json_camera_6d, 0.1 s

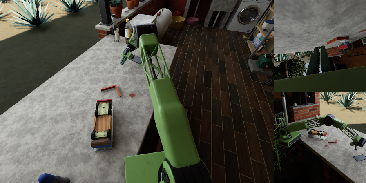R -152 -245 1127, -48 88 -3, 81 43 -39, 7. Base. Head -8 48. Camera 740, 0 -67 -74
{"arm": {"position": [-0.152, -0.245, 1.127], "rotation": [0.331, 0.211, 0.920, 0.811, 0.434, -0.392], "gripper": 0.007}, "base": [0.000, 0.000, 0.000], "head": [-0.138, 0.838]}

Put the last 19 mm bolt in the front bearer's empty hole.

{"arm": {"position": [-0.152, -0.245, 1.127], "rotation": [0.334, 0.210, 0.919, 0.811, 0.433, -0.393], "gripper": 0.006}, "base": [-0.049, 0.029, 0.014], "head": [-0.136, 0.838]}
